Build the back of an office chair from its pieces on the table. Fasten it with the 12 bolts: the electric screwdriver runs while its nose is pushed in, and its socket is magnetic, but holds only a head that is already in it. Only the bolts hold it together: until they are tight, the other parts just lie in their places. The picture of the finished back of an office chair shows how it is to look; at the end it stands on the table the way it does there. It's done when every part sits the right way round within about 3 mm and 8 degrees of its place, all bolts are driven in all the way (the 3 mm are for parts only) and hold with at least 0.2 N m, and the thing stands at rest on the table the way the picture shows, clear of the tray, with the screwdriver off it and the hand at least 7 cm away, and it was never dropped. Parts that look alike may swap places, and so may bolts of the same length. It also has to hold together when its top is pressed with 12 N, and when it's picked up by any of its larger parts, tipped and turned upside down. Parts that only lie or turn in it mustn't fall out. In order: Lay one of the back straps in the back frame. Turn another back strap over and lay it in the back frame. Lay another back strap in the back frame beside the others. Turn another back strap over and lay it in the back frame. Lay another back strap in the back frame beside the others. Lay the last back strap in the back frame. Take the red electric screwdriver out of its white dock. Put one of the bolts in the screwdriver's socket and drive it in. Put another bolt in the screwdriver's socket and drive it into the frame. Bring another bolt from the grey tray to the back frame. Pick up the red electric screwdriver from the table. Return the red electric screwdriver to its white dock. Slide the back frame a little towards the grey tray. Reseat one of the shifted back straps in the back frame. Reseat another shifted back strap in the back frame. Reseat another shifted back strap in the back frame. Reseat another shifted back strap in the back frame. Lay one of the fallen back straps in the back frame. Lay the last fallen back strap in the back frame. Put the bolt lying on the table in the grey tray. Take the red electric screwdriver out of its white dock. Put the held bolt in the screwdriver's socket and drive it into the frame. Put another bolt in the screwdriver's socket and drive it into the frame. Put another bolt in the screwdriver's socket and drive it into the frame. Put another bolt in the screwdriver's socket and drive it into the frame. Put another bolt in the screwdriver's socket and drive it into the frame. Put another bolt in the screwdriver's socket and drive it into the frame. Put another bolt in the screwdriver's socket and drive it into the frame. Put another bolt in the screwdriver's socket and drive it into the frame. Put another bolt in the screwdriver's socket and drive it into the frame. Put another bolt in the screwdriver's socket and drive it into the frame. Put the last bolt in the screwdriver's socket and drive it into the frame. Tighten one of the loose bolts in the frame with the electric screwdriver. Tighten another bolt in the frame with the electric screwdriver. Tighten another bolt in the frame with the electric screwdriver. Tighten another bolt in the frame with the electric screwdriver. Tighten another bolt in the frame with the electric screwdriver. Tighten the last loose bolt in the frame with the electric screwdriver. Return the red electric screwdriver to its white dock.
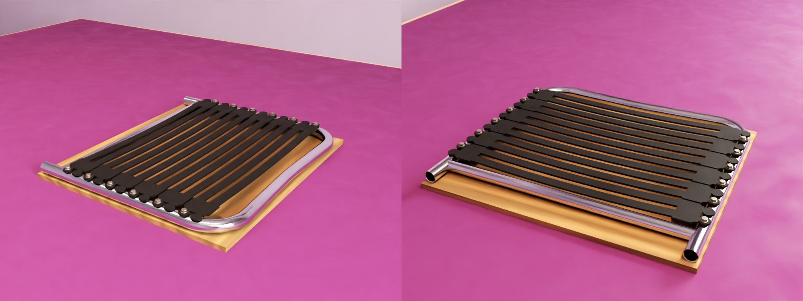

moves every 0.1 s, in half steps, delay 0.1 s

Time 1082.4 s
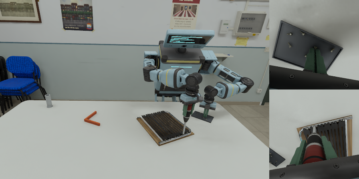C522 R584622447499600501409500459037e533576503 L645664510499600500589501455002e720604531

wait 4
R500500502
R502502502
R500502500
R500502500
hold
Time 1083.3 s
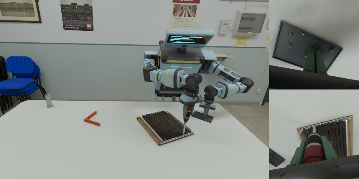C522 R585623447499600501409500459037e533577503 L645664509499600500589501455002e720604531

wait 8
R502498500
hold
R502500500
R502498502
